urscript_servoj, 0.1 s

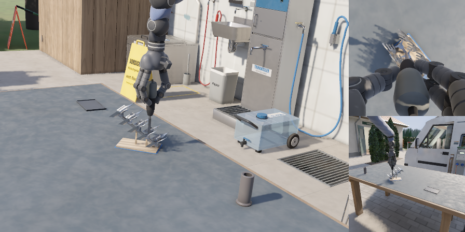R joints 85 53 -112 71 -63 5 107, 828 -593 192, 2 0 -100, 100 5 2, 19, tips 0 -21 176, 15 21 178, -15 20 178. Torso joints 936. Base. Camera 1628 721 657, -54 -78 -32, -84 54 8
servoj([1.4800, 0.9255, -1.9484, 1.2392, -1.0975, 0.0802, 1.8716])
rq_move(223)
set_thumb([0.000, -0.021, 0.176])
set_index([0.015, 0.021, 0.178])
set_middle([-0.015, 0.020, 0.178])
set_torso([0.936])
set_base([0.000, 0.000, 0.0000])

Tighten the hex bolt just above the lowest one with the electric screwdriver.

servoj([1.4769, 0.9239, -1.9493, 1.2370, -1.0965, 0.0791, 1.8739])
rq_move(248)
set_thumb([0.000, -0.001, 0.168])
set_index([0.015, 0.005, 0.173])
set_middle([-0.015, 0.003, 0.171])
